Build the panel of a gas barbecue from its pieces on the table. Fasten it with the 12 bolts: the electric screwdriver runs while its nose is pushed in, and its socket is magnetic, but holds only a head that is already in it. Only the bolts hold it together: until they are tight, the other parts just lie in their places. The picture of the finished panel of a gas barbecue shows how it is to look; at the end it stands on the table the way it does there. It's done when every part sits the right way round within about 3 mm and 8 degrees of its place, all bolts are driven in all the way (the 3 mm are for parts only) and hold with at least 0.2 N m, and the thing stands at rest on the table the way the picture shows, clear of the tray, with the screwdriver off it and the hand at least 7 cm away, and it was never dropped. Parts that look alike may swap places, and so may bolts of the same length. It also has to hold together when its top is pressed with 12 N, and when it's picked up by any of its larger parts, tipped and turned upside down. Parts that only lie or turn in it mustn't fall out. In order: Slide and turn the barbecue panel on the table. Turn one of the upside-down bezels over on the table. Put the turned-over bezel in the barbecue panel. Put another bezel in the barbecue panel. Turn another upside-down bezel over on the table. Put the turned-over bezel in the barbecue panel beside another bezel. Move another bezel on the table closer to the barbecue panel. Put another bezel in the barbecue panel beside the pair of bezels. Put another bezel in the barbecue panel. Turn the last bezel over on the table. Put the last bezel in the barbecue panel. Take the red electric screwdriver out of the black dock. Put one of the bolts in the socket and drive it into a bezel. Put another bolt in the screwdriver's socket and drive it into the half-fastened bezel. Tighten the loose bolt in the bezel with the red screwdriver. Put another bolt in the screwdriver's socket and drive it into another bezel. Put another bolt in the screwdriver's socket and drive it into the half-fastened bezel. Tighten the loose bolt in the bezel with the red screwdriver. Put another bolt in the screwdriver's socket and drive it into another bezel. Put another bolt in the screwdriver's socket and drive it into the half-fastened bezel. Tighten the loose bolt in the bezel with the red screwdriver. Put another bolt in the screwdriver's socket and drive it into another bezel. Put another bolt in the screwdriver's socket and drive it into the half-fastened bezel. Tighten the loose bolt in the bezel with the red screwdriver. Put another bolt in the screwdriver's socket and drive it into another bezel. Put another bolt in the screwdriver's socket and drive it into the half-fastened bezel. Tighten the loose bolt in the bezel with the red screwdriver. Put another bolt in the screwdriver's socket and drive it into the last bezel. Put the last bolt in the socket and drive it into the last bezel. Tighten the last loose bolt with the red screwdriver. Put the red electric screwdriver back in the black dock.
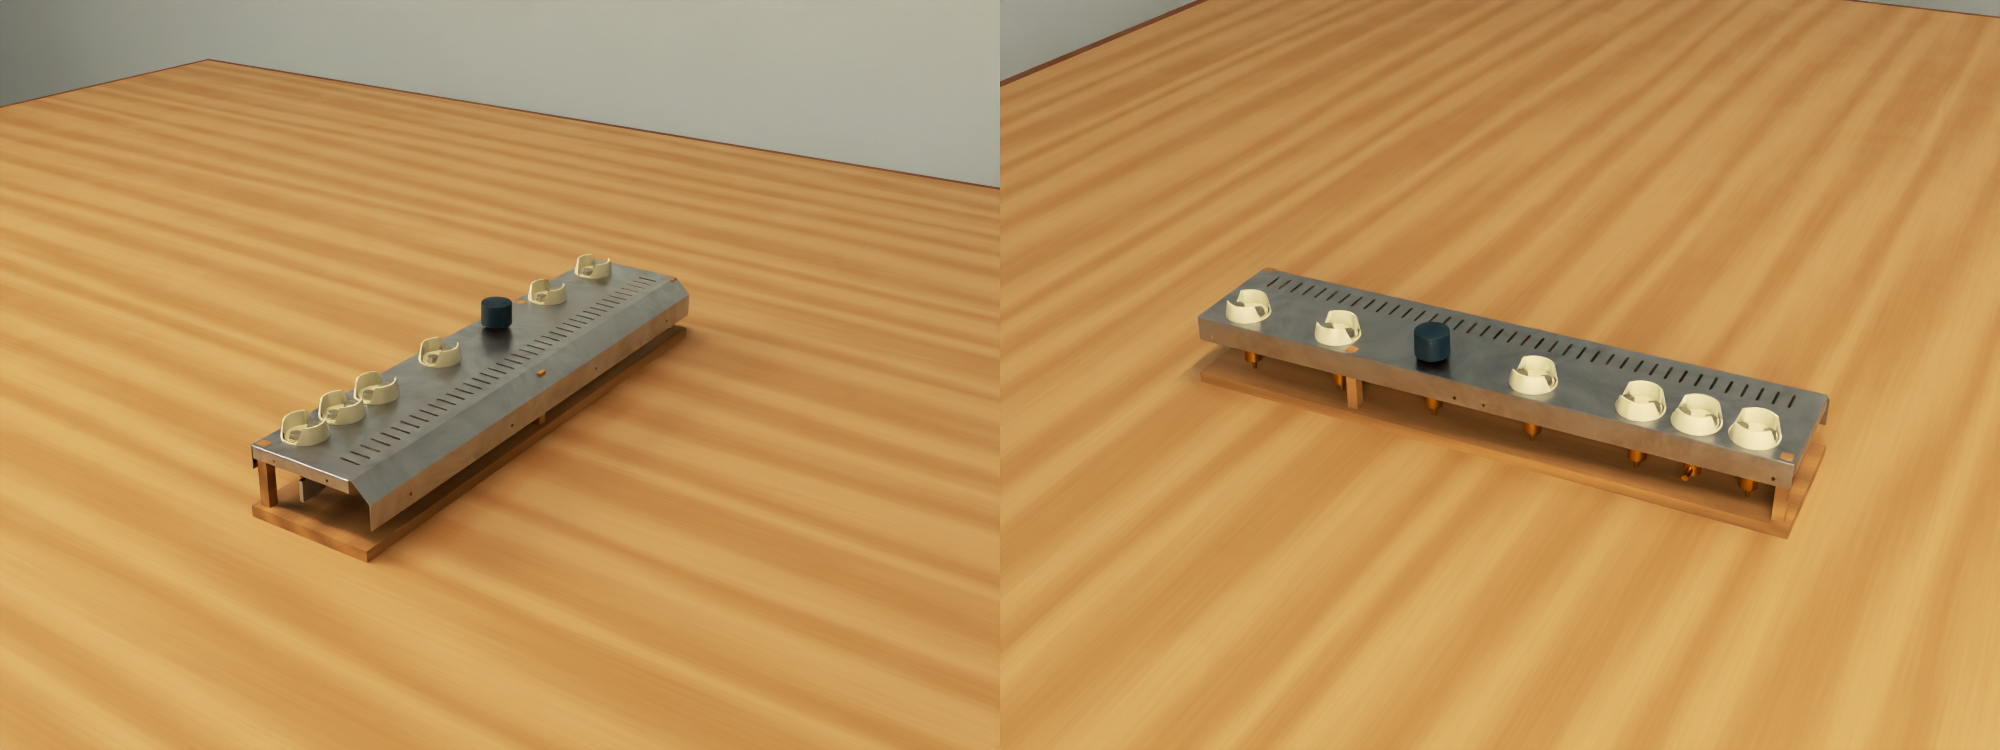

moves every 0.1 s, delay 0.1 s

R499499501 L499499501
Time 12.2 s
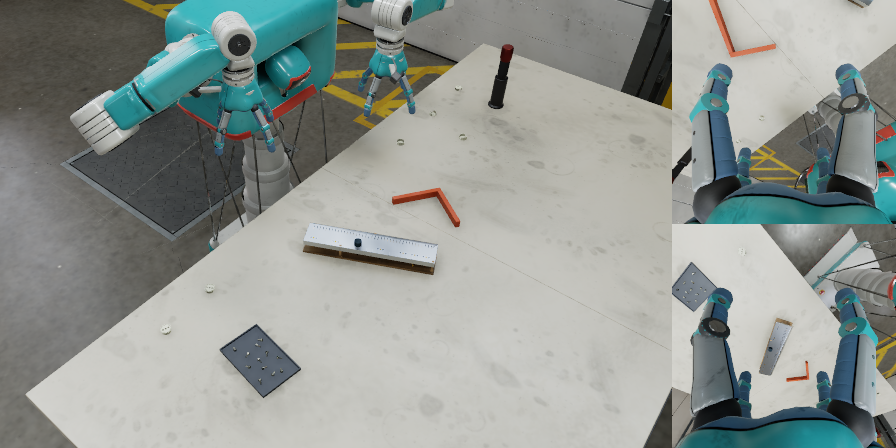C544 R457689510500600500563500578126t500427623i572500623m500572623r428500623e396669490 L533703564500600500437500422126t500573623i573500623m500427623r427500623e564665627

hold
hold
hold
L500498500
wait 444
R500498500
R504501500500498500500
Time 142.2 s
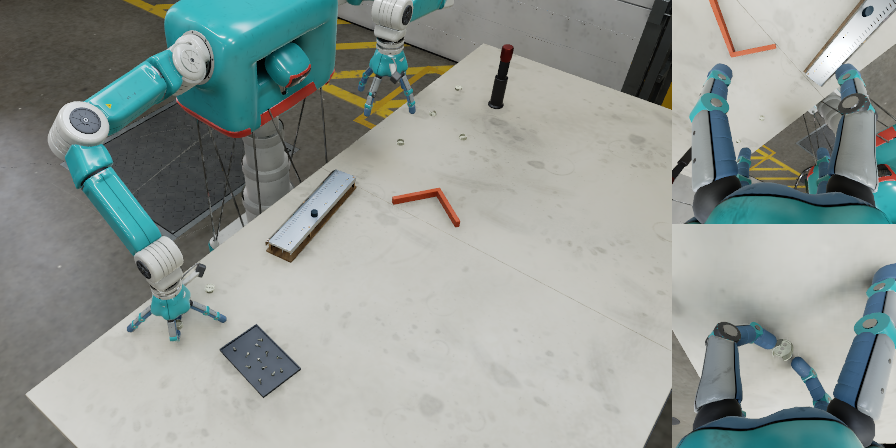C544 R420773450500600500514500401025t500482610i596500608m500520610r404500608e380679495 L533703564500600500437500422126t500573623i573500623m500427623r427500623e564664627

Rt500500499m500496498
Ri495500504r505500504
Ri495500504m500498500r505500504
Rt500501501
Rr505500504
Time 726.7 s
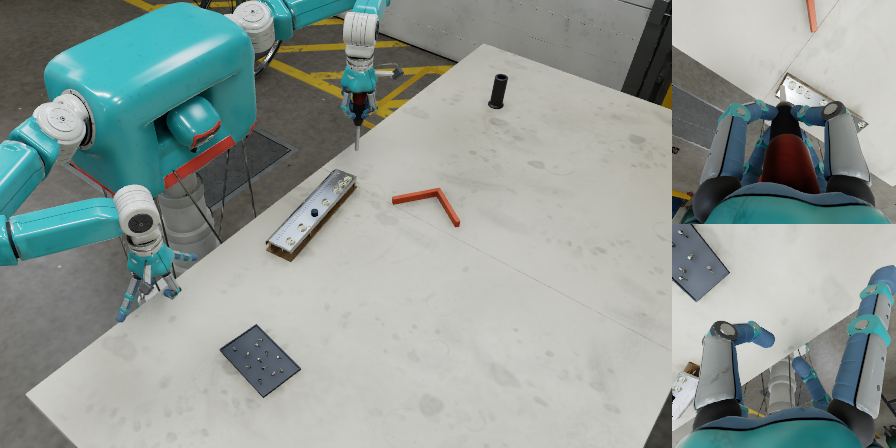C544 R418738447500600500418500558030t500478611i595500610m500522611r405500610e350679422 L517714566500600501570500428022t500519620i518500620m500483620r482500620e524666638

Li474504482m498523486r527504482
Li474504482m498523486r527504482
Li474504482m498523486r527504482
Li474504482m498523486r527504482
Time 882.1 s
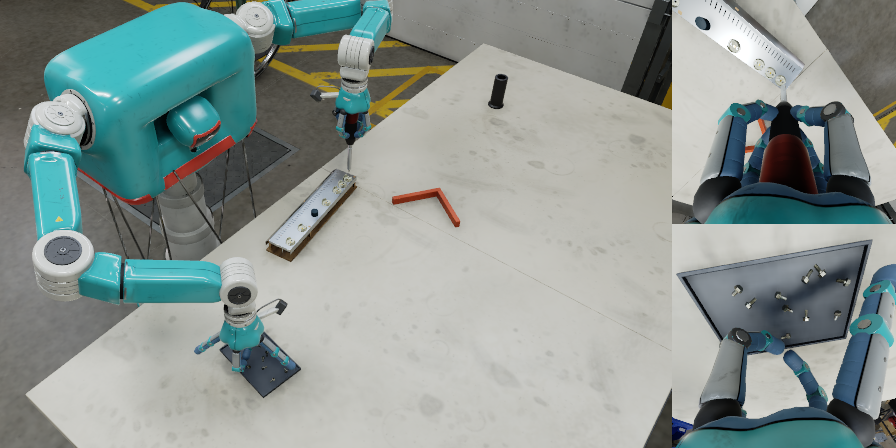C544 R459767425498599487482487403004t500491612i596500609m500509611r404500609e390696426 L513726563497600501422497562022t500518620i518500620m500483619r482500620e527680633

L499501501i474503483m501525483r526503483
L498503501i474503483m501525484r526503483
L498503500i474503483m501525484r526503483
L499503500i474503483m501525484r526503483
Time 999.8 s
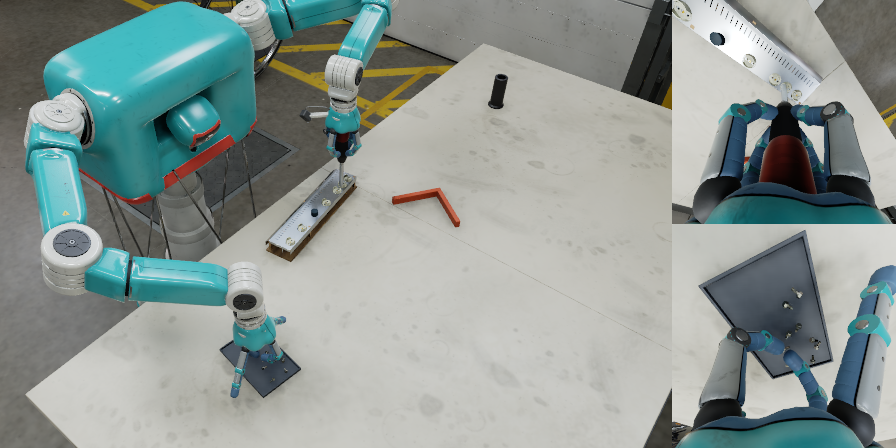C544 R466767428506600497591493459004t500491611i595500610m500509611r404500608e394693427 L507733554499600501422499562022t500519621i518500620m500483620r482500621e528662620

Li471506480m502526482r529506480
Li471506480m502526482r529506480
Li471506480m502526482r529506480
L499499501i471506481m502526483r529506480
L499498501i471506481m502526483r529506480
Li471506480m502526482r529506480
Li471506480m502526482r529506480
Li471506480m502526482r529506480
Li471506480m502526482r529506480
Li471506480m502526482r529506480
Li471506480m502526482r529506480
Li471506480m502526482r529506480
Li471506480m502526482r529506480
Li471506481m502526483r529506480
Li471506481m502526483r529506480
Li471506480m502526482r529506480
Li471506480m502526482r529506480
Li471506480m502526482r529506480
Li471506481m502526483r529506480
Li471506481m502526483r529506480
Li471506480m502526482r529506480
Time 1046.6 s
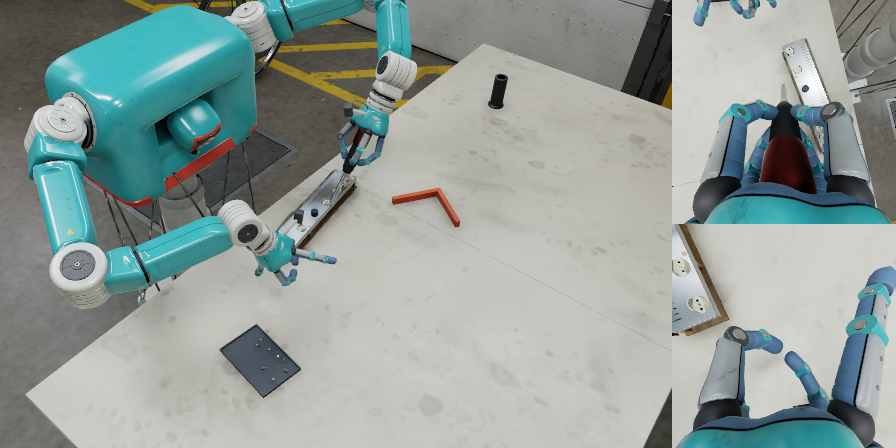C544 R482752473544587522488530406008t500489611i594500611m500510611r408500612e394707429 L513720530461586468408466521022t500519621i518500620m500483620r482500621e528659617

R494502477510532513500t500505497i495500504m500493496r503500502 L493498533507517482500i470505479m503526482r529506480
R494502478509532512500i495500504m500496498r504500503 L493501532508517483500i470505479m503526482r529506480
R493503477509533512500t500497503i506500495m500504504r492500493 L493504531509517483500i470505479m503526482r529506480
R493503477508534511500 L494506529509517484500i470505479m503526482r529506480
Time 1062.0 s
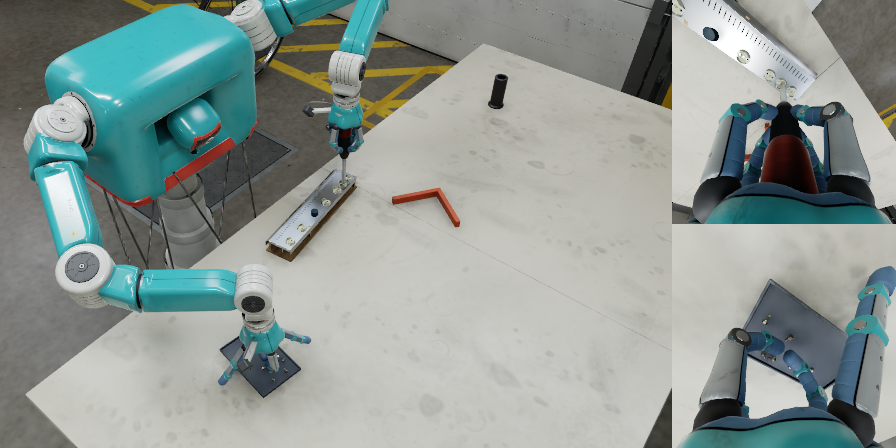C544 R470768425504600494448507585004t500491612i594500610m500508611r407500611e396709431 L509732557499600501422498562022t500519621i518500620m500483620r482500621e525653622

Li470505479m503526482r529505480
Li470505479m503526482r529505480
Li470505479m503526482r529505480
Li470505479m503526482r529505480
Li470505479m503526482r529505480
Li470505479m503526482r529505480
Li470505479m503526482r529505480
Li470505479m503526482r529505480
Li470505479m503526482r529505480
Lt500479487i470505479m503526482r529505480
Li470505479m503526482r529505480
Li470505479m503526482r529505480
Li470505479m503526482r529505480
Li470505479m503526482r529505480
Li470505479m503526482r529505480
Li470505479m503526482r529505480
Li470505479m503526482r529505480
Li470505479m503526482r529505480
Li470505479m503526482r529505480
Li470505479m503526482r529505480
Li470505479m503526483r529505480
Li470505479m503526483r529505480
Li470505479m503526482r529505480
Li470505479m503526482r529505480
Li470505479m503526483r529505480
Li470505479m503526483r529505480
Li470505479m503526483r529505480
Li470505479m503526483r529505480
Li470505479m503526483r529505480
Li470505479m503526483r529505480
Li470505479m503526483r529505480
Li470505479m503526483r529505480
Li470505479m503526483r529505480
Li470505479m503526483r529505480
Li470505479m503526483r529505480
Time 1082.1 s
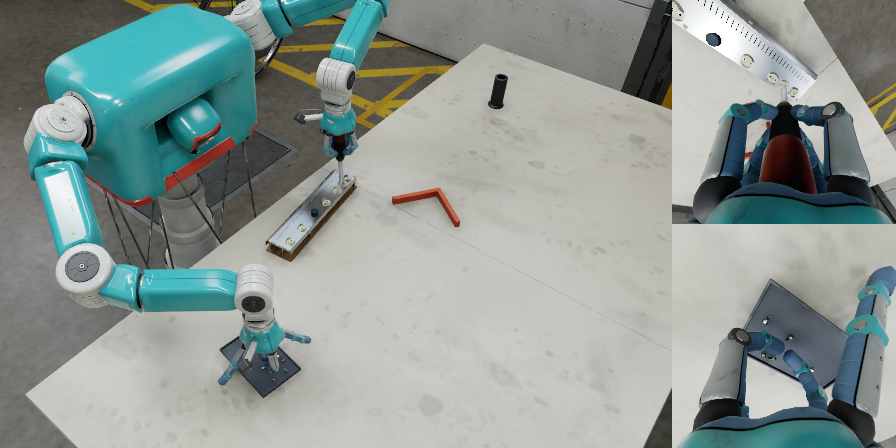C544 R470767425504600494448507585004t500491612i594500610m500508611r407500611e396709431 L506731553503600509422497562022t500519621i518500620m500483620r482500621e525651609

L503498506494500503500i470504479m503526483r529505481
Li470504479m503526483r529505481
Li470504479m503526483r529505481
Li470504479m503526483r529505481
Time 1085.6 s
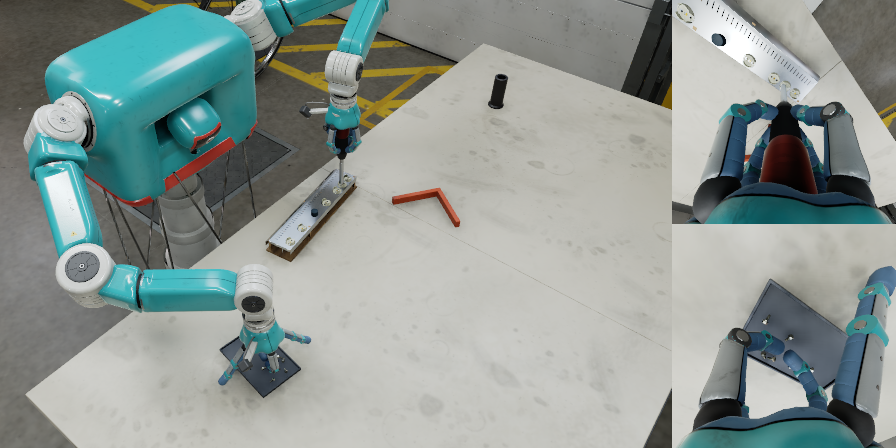C544 R470768425504600494448507585004t500491612i594500610m500508611r407500611e396709431 L507731554499600502422498563022t500519621i518500620m500483620r482500621e525652619

Li470504479m502526483r529504480
Li470504479m502526483r529504480
Li470504479m502526483r529504480
Li470504479m502526483r529504480
Li470504479m502526483r529504480
Li470504479m502526483r529504480
Li470504479m502526483r529504480
Li470504479m502526483r529504480
Li470504479m502526483r529504480
Li470504479m502526483r529504480
Li470504479m502526483r529504480
Li470504479m502526483r529504480
Li470504479m502526483r529504480
Li470504479m502526482r529504480
L499498500i470504479m502526482r529504480
Li470504479m502526483r529504480
L499499500i470504479m502526483r529504480
L499500500i470504479m502526483r529504480
Li470504479m502526482r529504480
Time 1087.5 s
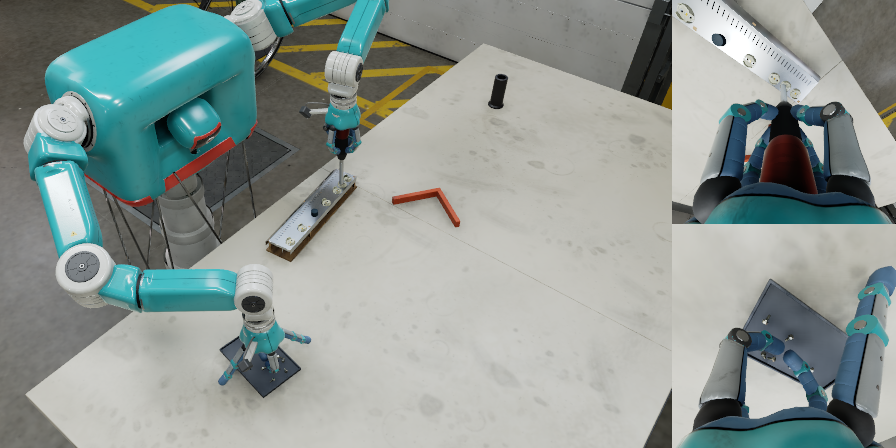C544 R470768425504600494448507585004t500491612i594500610m500508611r407500611e396709431 L507731554499600502422498563022t500519621i518500620m500483620r482500621e525653619

L499499501i470504479m502526482r529504480
L499499501i470504479m502526483r529504480
L499499501i470504479m502526483r529504480
Li470504479m502526482r529504480
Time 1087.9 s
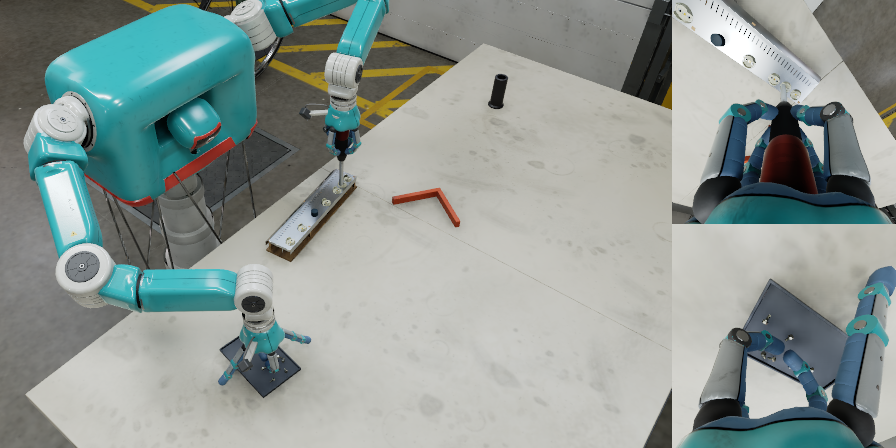C544 R470768425504600494448507585004t500491612i594500610m500508611r407500611e396709431 L507732554499600502422498563022t500519621i518500620m500483620r482500621e525653619

Li470504479m502526482r529504480
Li470504479m502526483r529504480
Li470504479m502526483r529504480
Li470504479m502526482r529504480
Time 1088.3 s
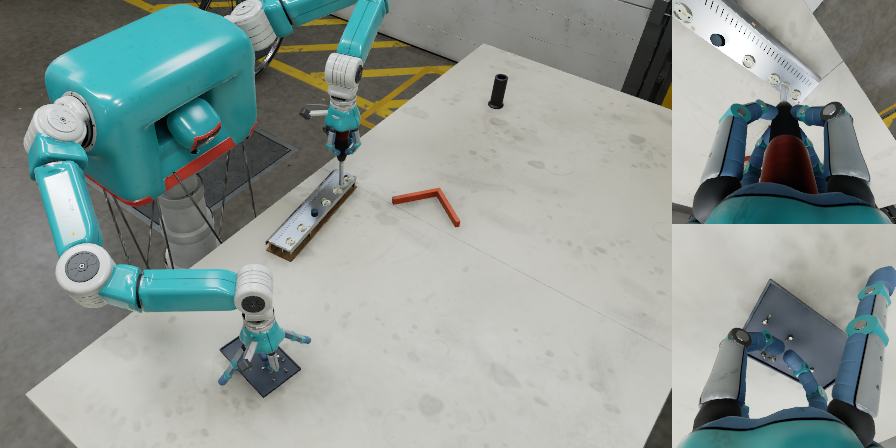C544 R470768425504600494448507585004t500491612i594500610m500508611r407500611e396709431 L507732554499600502422498563022t500519621i518500620m500483620r482500621e525653619

Li470504479m502526482r529504480
Li470504479m502526482r529504480
Li470504479m502526483r529504480
Li470504479m502526483r529504480
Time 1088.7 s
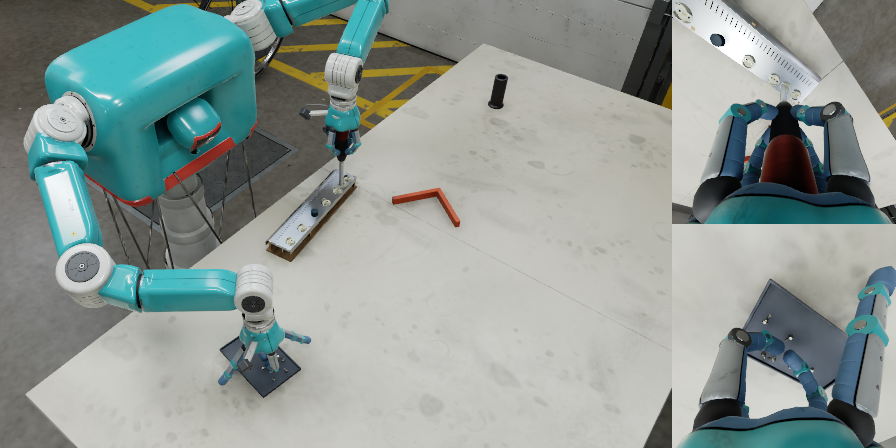C544 R470768425504600494448507585004t500491612i594500610m500508611r407500611e396709431 L507732554499600502422498563022t500519621i518500620m500483620r482500621e525653619

L499499500i470504479m502526482r529504480
Li470504479m502526482r529504480
Li470504479m502526482r529504480
Li470504479m502526483r529504480
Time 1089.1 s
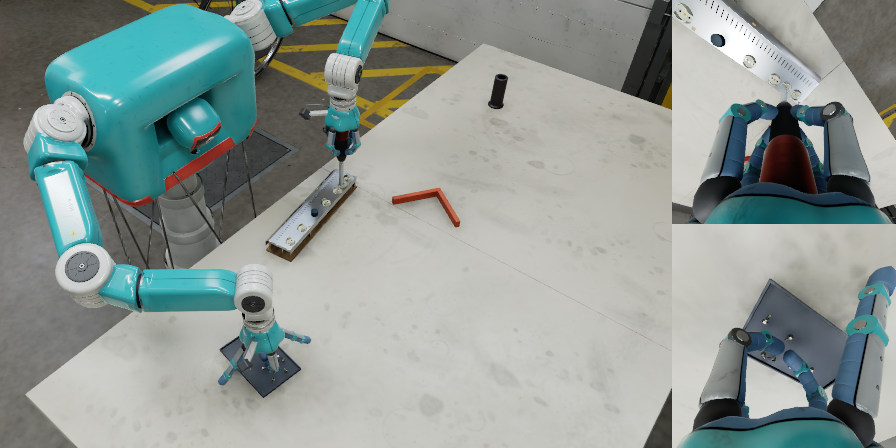C544 R470768425504600494448507585004t500491612i594500610m500508611r407500611e396709431 L507732554499600502422498563022t500519621i518500620m500483620r482500621e525653619

Li470504479m502526483r529504480
Li470504479m502526482r529504480
Li470504479m502526482r529504480
Li470504479m502526482r529504480
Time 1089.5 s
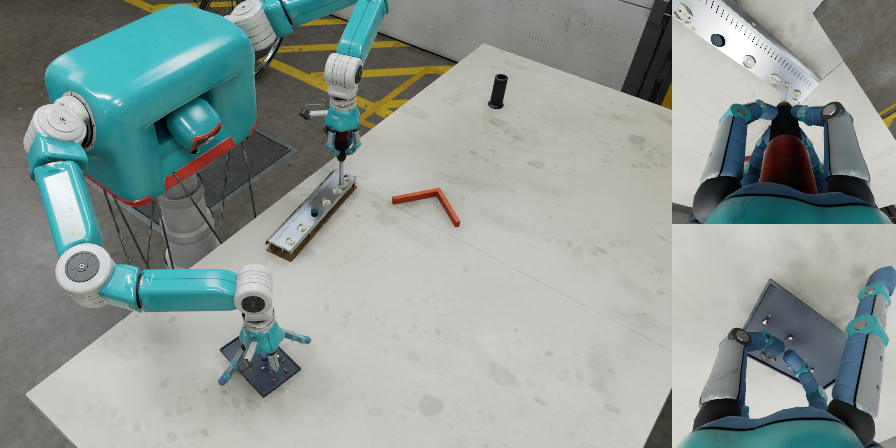C544 R470768425504600494448507585004t500491612i594500610m500508611r407500611e396709431 L507732554499600502422498563022t500519621i518500620m500483620r482500621e525653618

Li470504479m502526483r529504480
Li470504479m502526483r529504480
Li470504479m502526482r529504480
Li470504479m502526482r529504480
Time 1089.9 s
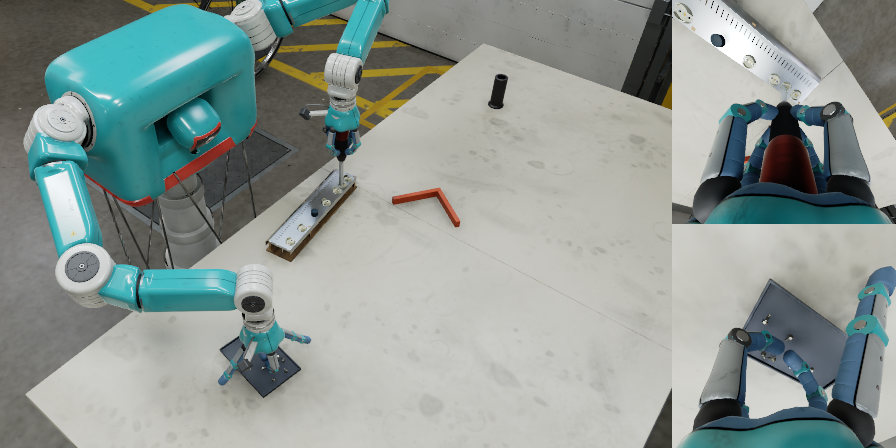C544 R470768425504600494448507585004t500491612i594500610m500508611r407500611e396709431 L507732554499600502422498563022t500519621i518500620m500483620r482500621e525653618

Li470504479m502526482r529504480
Li470504479m502526483r529504480
Li470504479m502526483r529504480
Li470504479m502526482r529504480
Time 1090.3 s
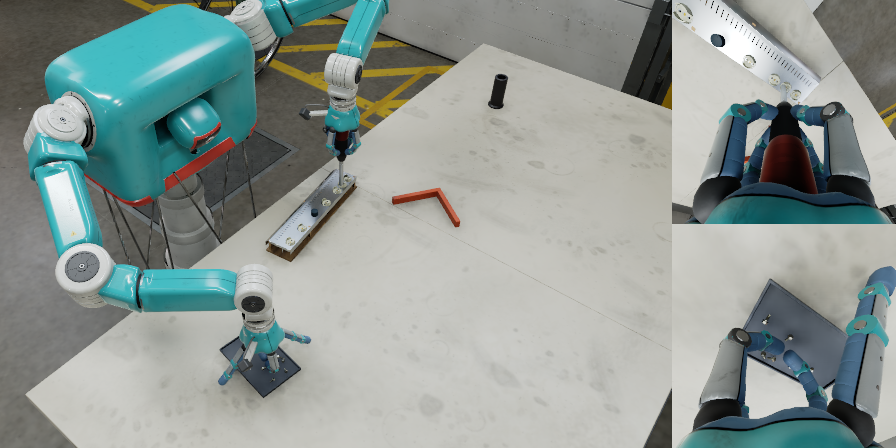C544 R470768425504600494448507585004t500491612i594500610m500508611r407500611e396709431 L507732554499600502422498563022t500519621i518500620m500483620r482500621e525653618

Li470504479m502526482r529504480
Li470504479m502526482r529504480
Li470504479m502526483r529504480
Li470504479m502526483r529504480
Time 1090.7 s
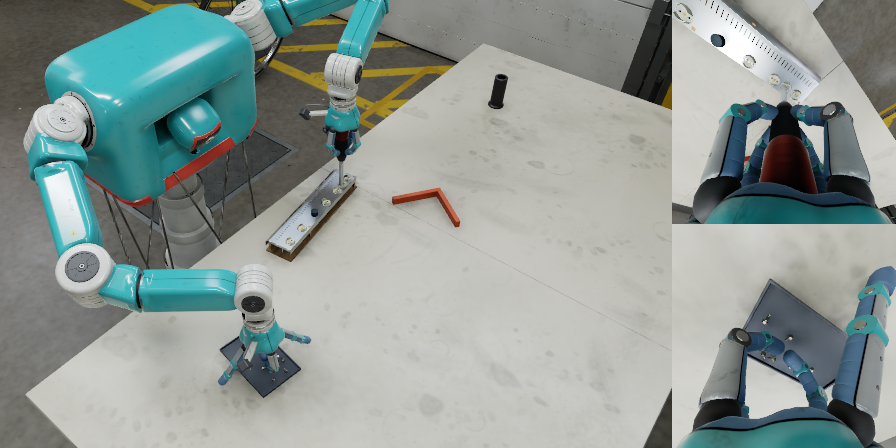C544 R470768425504600494448507585004t500491612i594500610m500508611r407500611e396709431 L507732554499600502422498563022t500519621i518500620m500483620r482500621e525653618

Li470504479m502526482r529504480
Li470504479m502526482r529504480
Li470504479m502526483r529504480
Li470504479m502526483r529504480
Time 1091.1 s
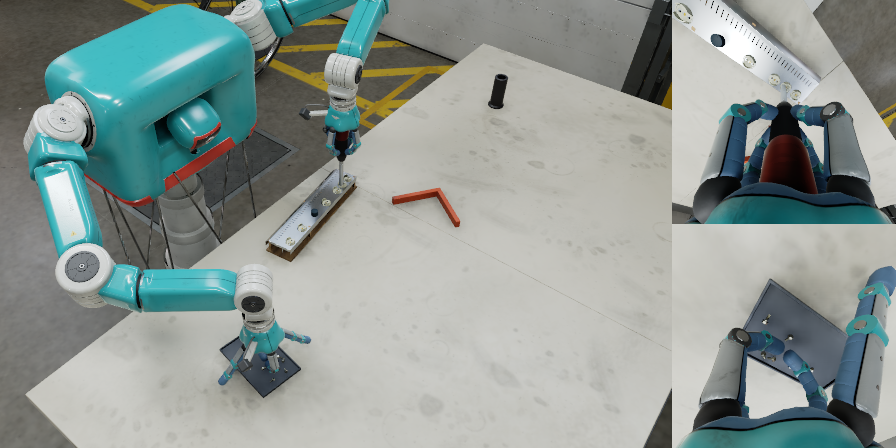C544 R470768425504600494448507585004t500491612i594500610m500508611r407500611e396709431 L507732554499600502422498563022t500519621i518500620m500483620r482500621e525653618

Li470504479m502526483r529504480
Li470504479m502526482r529504480
Li470504479m502526482r529504480
Li470504479m502526483r529504480
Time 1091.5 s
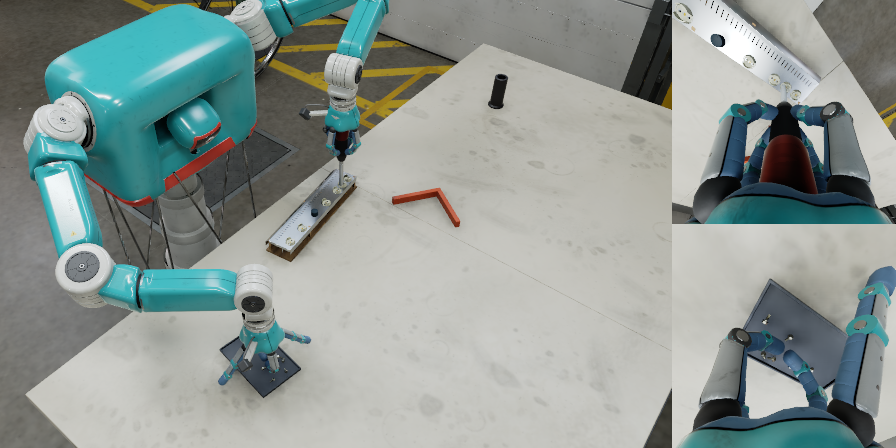C544 R470768425504600494448507585004t500491612i594500610m500508611r407500611e396709431 L507732554499600502422498563022t500519621i518500620m500483620r482500621e525653618

Li470504479m502526483r529504480
Li470504479m502526483r529504480
Li470504479m502526482r529504480
Li470504479m502526482r529504480
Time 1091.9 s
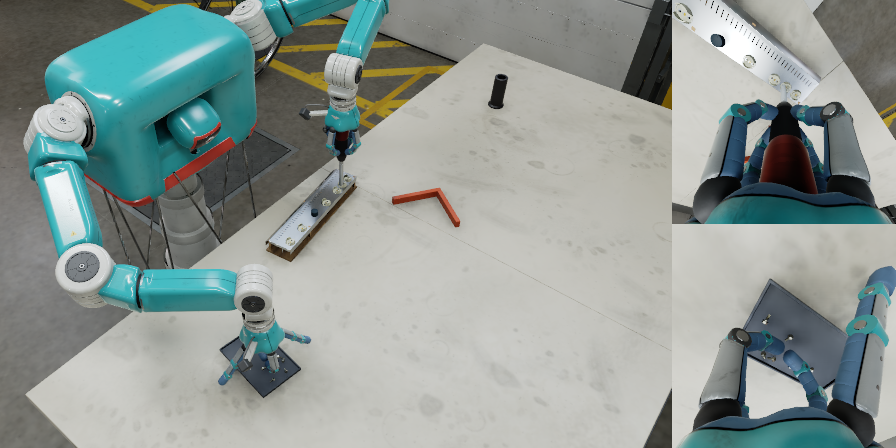C544 R470768425504600494448507585004t500491612i594500610m500508611r407500611e396709431 L507732554499600502422498563022t500519621i518500620m500483620r482500621e525653618

Li470504479m502526483r529504480
Li470504479m502526483r529504480
Li470504479m502526483r529504480
Li470504479m502526483r529504480
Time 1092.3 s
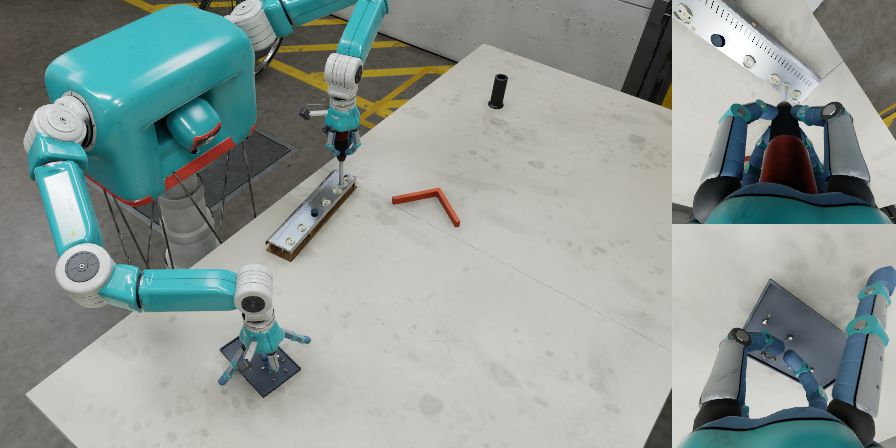C544 R470768425504600494448507585004t500491612i594500610m500508611r407500611e396709431 L507732554499600502422498563022t500519621i518500620m500483620r482500621e525653618

Li470504479m502526483r529504480
Li470504479m502526483r529504480
Li470504479m502526483r529504480
Li470504479m502526483r529504480
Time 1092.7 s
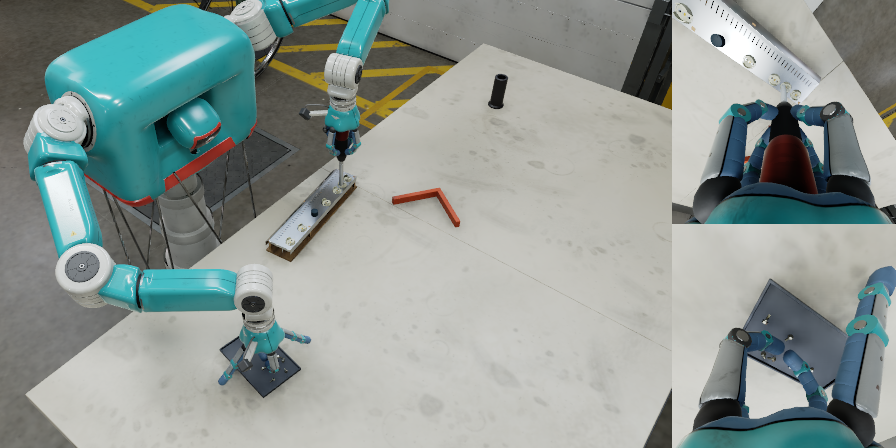C544 R470768425504600494448507585004t500491612i594500610m500508611r407500611e396709431 L507732554499600502422498563022t500519621i518500620m500483620r482500621e525653618

Li470504479m502527483r529504480
Li470504479m502527483r529504480
Li470504479m502526482r529504480
Li470504479m502527482r529504480
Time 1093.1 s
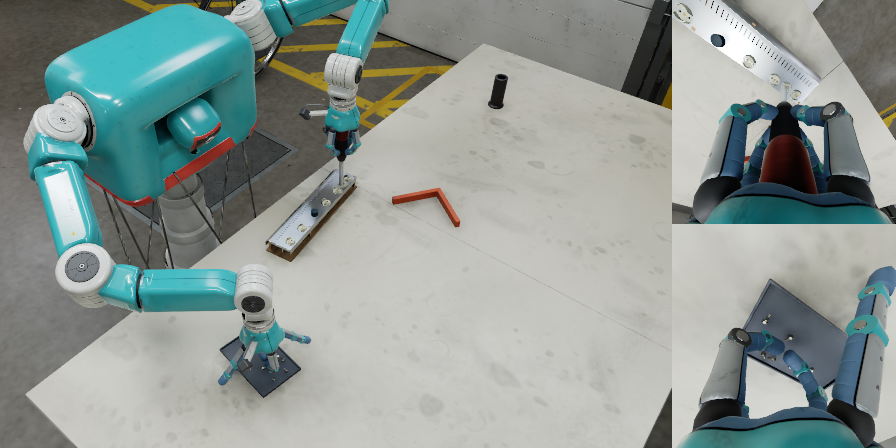C544 R470768425504600494448507585004t500491612i594500610m500508611r407500611e396709431 L507732554499600502422498563022t500519621i518500620m500483620r482500621e525653618

Li470504479m502527482r529504480
Li470504479m502527482r529504480
Li470504479m502527482r529504480
L500499500i470504479m502527482r529504480
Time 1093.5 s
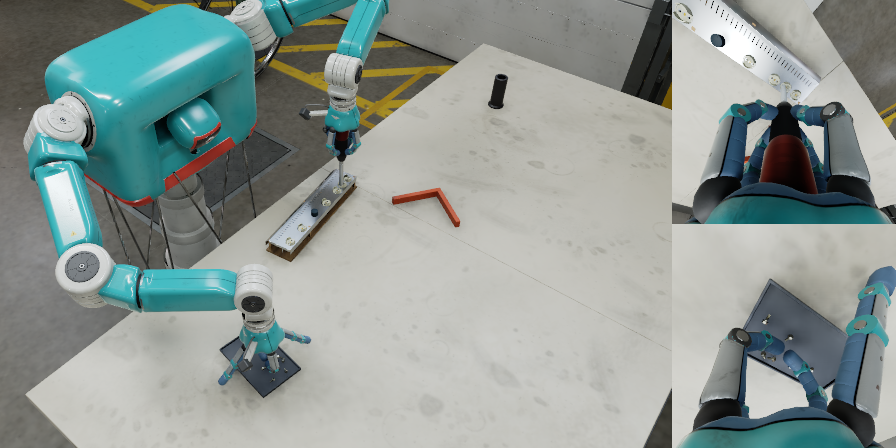C544 R470768425504600494448507585004t500491612i594500610m500508611r407500611e396709431 L507732554499600502422498563022t500519621i518500620m500483620r482500621e525653618

L500501500i470504479m502527482r529504480
L499502500i470504479m502527482r529504480
L499503500i470504479m502527482r529504480
L499503501i470504479m502527482r529504480
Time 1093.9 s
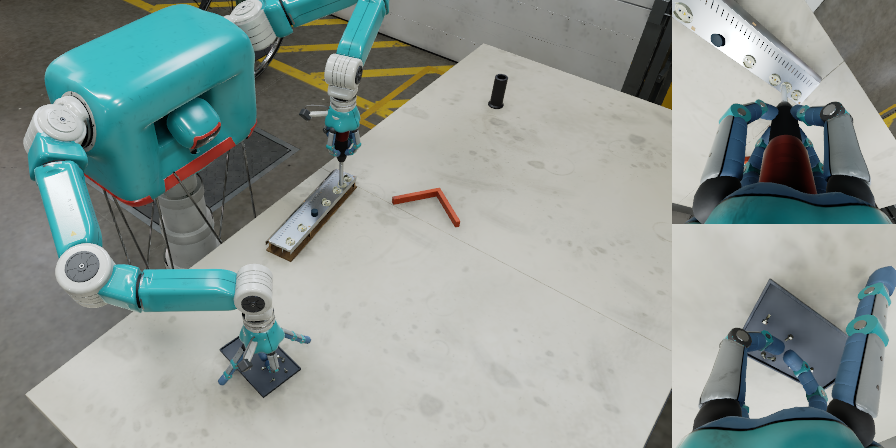C544 R470768425504600494448507585004t500491612i594500610m500508611r407500611e396709431 L507733554499600502422498563022t500519621i518500620m500483620r482500621e526653618

Li470504479m502527482r529504480
L500501501i470504479m502527482r529504480
L500502501i470504479m502527482r529504480
L499503501i470504479m502527482r529504480
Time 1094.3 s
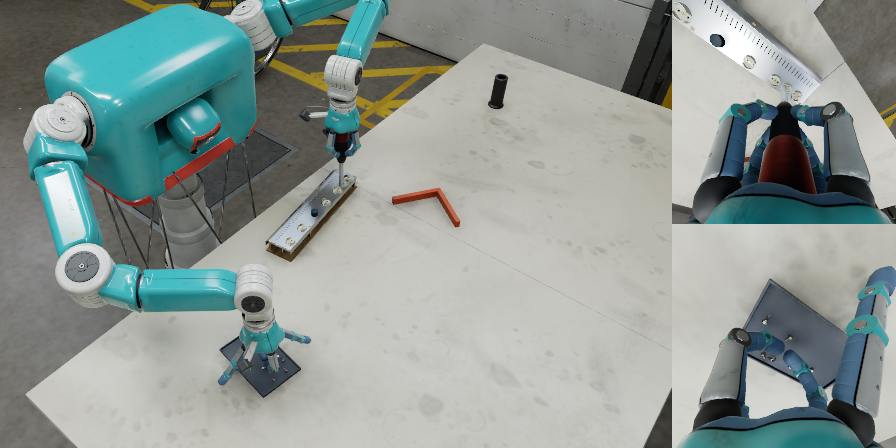C544 R470768425504600494448507585004t500491612i594500610m500508611r407500611e396709431 L507733554499600502422498563022t500519621i518500620m500483620r482500621e526654618

Li470504479m502527482r529504480
Li470504479m502527482r529504480
Li470504479m502527482r529504480
L500502501i470504479m502527482r529504480
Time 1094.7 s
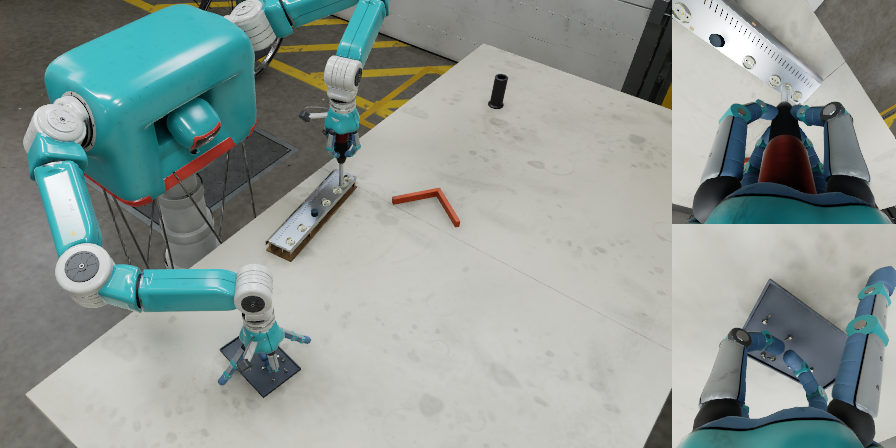C544 R470768425504600494448507585004t500491612i594500610m500508611r407500611e396709431 L507734554499600501422499563022t500519621i518500620m500483620r482500621e526654618

Li470504479m502527482r529504480
Li470504479m502527482r529504480
Li470504479m502527482r529504480
Li470504479m502527482r529504480
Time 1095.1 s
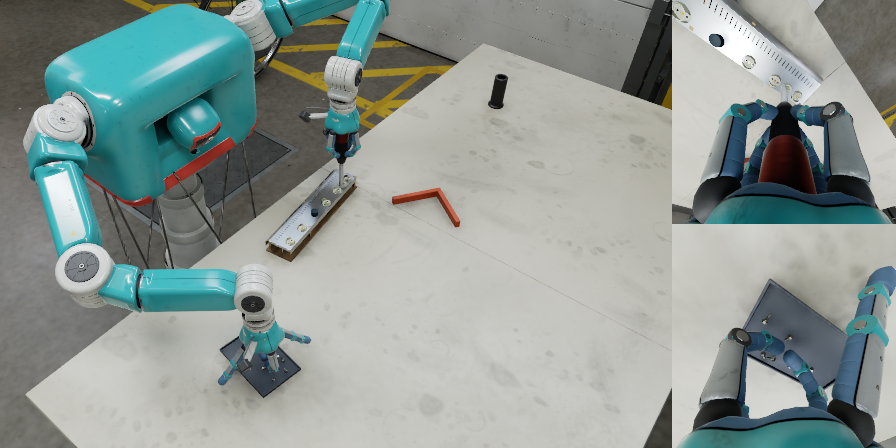C544 R470768425504600494448507585004t500491612i594500610m500508611r407500611e396709431 L507734554499600501422498563022t500519621i518500620m500483620r482500621e526654618

Li470504479m502527482r529504480
L500502501i470504479m502527482r529504480
Li470504479m502527482r529504480
Li470504479m502527482r529504480
